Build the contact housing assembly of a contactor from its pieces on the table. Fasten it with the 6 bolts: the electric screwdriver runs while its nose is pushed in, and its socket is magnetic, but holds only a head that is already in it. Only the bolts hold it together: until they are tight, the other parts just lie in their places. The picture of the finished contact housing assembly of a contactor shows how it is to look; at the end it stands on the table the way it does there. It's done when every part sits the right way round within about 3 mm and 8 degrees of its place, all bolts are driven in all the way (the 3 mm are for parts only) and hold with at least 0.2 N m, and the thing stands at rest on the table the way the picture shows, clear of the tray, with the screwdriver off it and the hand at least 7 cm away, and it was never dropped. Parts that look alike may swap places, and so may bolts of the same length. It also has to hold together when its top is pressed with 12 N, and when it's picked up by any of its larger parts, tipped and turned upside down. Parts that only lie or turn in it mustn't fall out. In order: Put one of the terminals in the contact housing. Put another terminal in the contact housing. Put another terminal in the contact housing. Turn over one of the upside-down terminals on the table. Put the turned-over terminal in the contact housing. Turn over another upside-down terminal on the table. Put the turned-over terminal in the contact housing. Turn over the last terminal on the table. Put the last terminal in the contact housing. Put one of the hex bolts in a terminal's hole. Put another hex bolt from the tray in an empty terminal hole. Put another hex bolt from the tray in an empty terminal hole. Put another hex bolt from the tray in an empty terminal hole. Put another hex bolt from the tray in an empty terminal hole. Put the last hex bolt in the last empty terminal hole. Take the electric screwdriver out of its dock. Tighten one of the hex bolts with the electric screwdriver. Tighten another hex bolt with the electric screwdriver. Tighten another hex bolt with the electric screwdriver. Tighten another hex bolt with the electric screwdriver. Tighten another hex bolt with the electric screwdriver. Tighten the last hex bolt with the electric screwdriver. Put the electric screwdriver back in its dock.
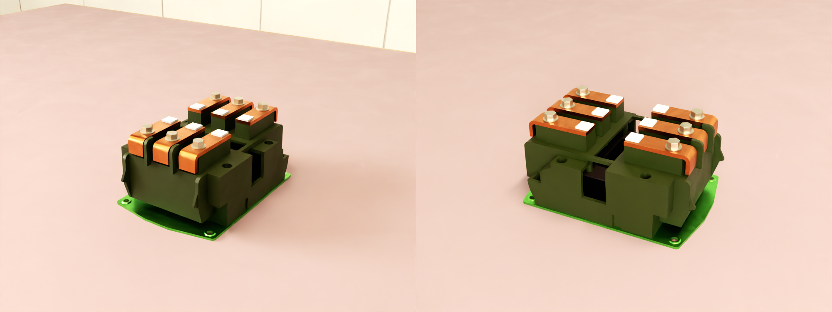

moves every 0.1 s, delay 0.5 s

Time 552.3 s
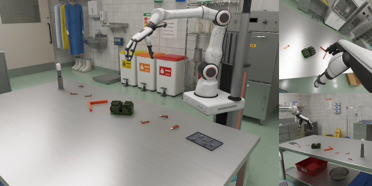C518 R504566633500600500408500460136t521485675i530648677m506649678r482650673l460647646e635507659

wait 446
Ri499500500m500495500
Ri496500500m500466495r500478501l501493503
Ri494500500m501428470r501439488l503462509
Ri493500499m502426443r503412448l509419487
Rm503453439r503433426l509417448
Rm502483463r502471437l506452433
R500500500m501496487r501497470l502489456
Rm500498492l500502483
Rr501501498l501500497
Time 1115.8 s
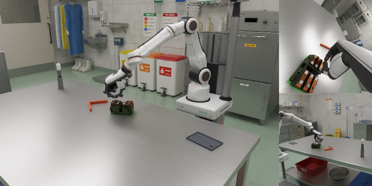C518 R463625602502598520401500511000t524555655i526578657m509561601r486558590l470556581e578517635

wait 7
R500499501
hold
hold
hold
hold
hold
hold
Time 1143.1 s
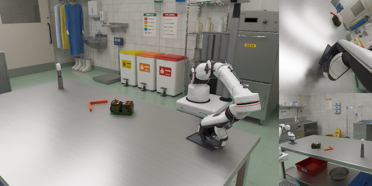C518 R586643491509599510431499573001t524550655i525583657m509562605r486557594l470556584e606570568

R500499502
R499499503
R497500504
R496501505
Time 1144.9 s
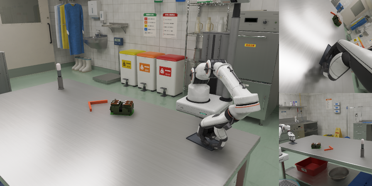C518 R586644492509599510431499573001t524550655i525583657m509562605r486557594l470556584e606570568

Rt501504497i501495496m500500496r500500496l500500496
Rt501506497m500500495
Rm500500495r500500496
Rm500500495r500500496l501501496
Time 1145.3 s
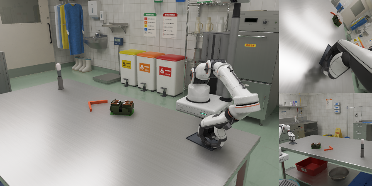C518 R586644492509599510431499573000t524555655i526578658m509562605r486557594l470556584e606570568

R500498502t501505498i501497499m500500496r500501496
R500496502t501504498i500497499m500500496r500501496l500501497
R500494501499500501500t501503498i500498499m500501496r500501497l499501498
R500493501m500501498r500502498
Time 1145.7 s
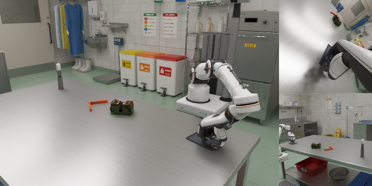C518 R586644492509599510431499573000t524554655i526577657m509562601r486557590l470556581e606570568

R500492502499500501500t500502499i500498499m500500501r500501500l500500501
R500491502499500501500m500500504r500500502l500499502
R500491502499500502500i500499499m500500504r500499503l500499503
R500492502498500502500m500500504r500499503l500499503
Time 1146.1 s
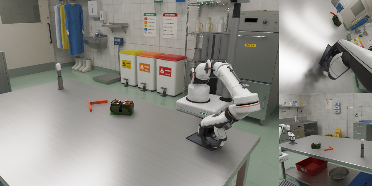C518 R586644492509599510431499573000t524554655i526577657m509562595r486558585l470557577e606569568

R500493502t500501499r500500503
R500493502499500501500m500500503r500500502l501500502
R500495501
Rr500500501
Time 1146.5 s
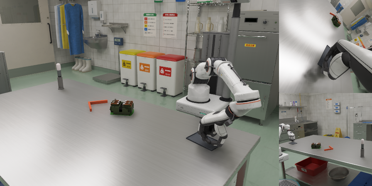C518 R586640492508599508431499573000t524554655i526577657m509562596r486559585l470557577e607566569

Rl500500501
hold
Rm499500501
Rr500499501
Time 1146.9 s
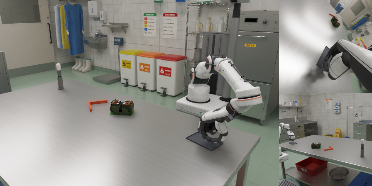C518 R585638492505600506431499573000t524554654i526578657m509562600r486558589l470556580e607564570

hold
hold
hold
hold
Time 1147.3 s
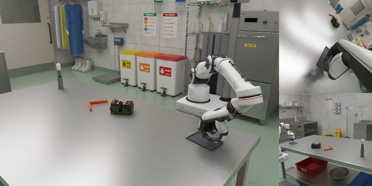C518 R585638492505600506431499573000t524554654i526578657m509562601r486558590l470556581e607564570

hold
hold
hold
hold
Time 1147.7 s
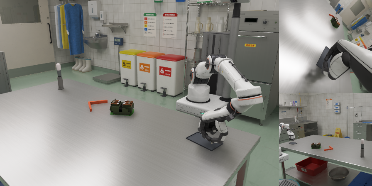C518 R585638492505600506431499573000t524554654i526578657m509562601r486557590l470556581e607564570

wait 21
Rt500501500
hold
hold
hold
hold
hold
hold
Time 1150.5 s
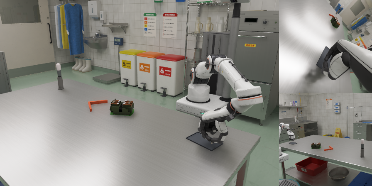C518 R585638492505600506431499573000t524554654i526578657m509562601r486557590l470556581e607564570

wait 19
R500498502
R500496502
R499493503
R497490504499501500500
R494488508499502500500r500500499
R489484513500504500500
R482482521500506501500
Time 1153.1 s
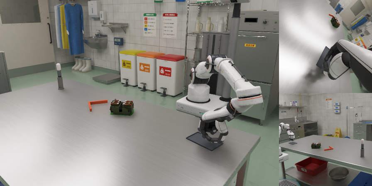C518 R585637492505600506431499573000t524554655i526578657m509562601r486557590l470556581e607564570

R474481530499509501500
R469480537499511501500
R466482539500512501500
R466485540500513502500
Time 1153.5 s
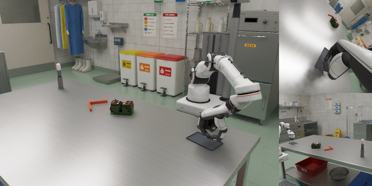C518 R584634493505600505432500574000t524554655i526578657m509562601r486557590l470556581e606560572

R465487541500513502500
R465488542501513501500
R464489542501513501500
R463490542501513502500
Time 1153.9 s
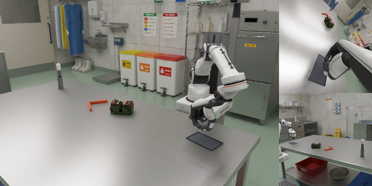C518 R572626506505600502444501583000t524554655i526578657m509562601r486557590l470556581e599544583

R464492541501513502500
R462493542501514502500
R464494542501513502500
R465495541501513502500
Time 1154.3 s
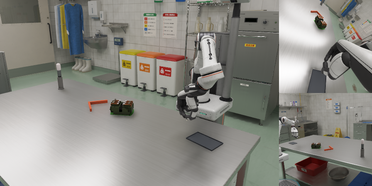C518 R559621521504600500459501591000t524554655i526578657m509562601r486557590l470556581e594536592

R465495541501513502500
R463496542501513502500
R464497542501513502500
R464497542501513503500
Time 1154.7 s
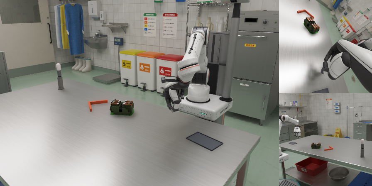C518 R540617541501600499480501598000t524554655i526578657m509562601r486557590l470556581e587528605

R464498541501513503500
R463499541501514502500
R464500540502513502500
R464501541502513502500
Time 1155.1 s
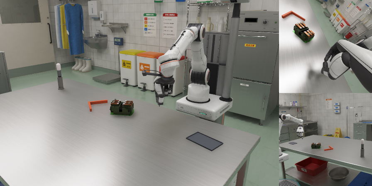C518 R527616556499600499497501600000t524554655i526578657m509562601r486557590l470556581e583525611

R465504541501513502500
R465506540501512502500
R470507534501511502500
R476508527501509502500
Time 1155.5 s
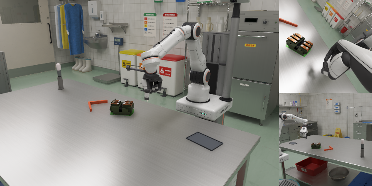C518 R511615573496600499516501599000t524554655i526578657m509562601r486557590l470556581e577524617

R484509519501506502500
R491508510501503502500
R496507505
R499505502
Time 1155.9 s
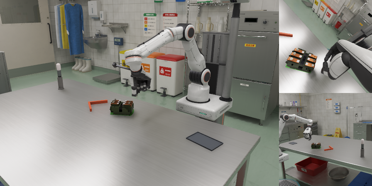C518 R494617592494600502537501593000t524554655i526578657m509562601r486557590l470556581e567527621

R500502501500500500500
hold
R501499501
hold
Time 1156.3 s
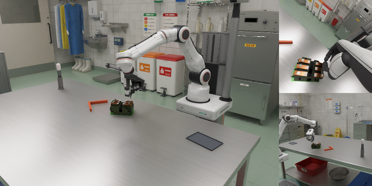C518 R487621599493600503544500590000t524554655i526578657m509562601r486557590l470556581e563529621

hold
hold
hold
hold
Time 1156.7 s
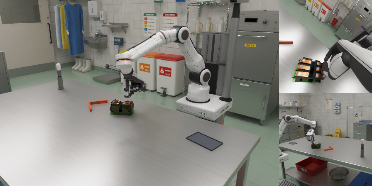C518 R487623599493600503545500589000t524554655i526578657m509562601r486557590l470556581e563529621

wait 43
R501499501500496500500
R501499500500491499500
R501499500499485498500
R500500500499479498500
R501500500499476498500
R501500500499475498500
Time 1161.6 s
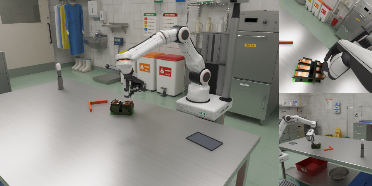C518 R487623599493600503545500590000t524554655i526578657m509562601r486557590l470556581e563529621

R501499500500475498500
R501499500500475499500
R501499500500475500500
R501499501500475500500
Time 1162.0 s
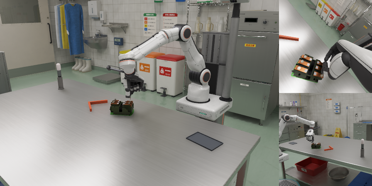C518 R487623599495600501519500598000t524554655i526578657m509562601r486557590l470556581e569525623

R501500500500474500500
R500500500500474501500
R501499500499475501500
R501499500499475501500
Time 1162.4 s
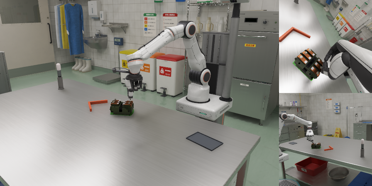C518 R487623599499600499481501598000t524554655i526578657m509562601r486557590l470556581e576521628

R501499500500475501500
R501500500500475501500
R500500501499475501500
R500499501499476500500
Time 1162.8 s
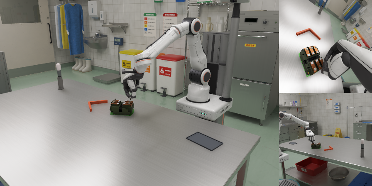C518 R487624599500600499445501584000t524554655i526578657m509562601r486557590l470556581e585517634

R501499501499479500500
R501499501499483501500
R501499501499490501500
R500499501500496501500
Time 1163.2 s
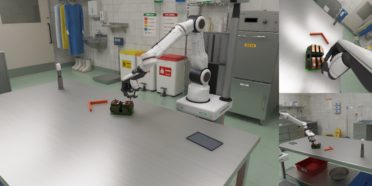C518 R487624598500600499417501556000t524554655i526578657m509562601r486557590l470556581e592514641

hold
hold
hold
hold
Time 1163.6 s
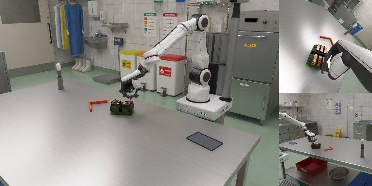C518 R487624598500600498405501530000t524554655i526578657m509562601r486557590l470556581e597513645

hold
hold
hold
hold
hold
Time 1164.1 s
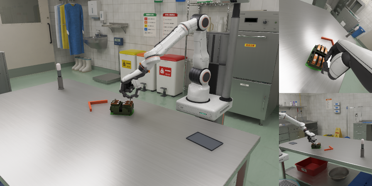C518 R487624598500600498404500528000t524554655i526578657m509562601r486557590l470556581e597513645

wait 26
R500501501
R501502501
R501502501
hold
hold
hold
hold
hold
hold
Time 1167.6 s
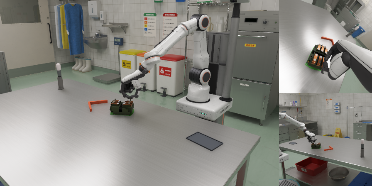C518 R487625598500600498404500528000t524554655i526578657m509562601r486557590l470556581e597513645

hold
hold
hold
hold
R500500500e502505501
R500502500
R500503500
R500501500499500500500
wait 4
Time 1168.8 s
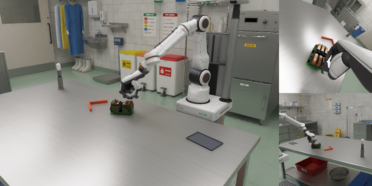C518 R487626598500600498404500528000t524554655i526578657m509562601r486557590l470556581e597514645

hold
hold
hold
hold
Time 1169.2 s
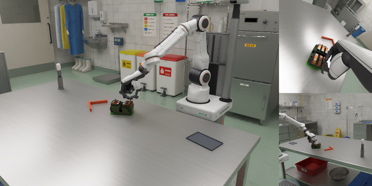C518 R487626598500600498404501528000t524554655i526578657m509562601r486557590l470556581e597514645

hold
hold
R501500501
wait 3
R500500500
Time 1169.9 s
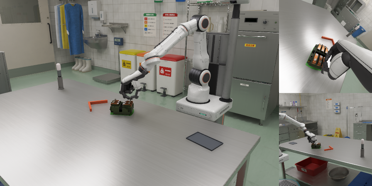C518 R487626598500600498404501528000t524554655i526578657m509562601r486557590l470556581e597514645

hold
hold
hold
hold
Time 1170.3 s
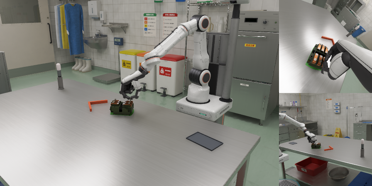C518 R487626598500600498404501528000t524554655i526578657m509562601r486557590l470556581e597514645

hold
hold
hold
R500501501
